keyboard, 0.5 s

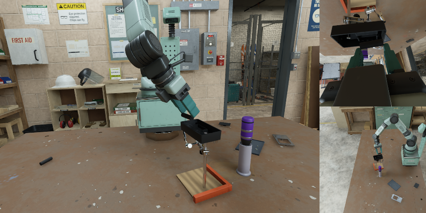R 84 141 513, 55 80 25, -45 2 89, 48. Camera 391, -1 24 97, 100 4 0

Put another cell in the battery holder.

> d36 f11 w3 i2 e5 l2 x10
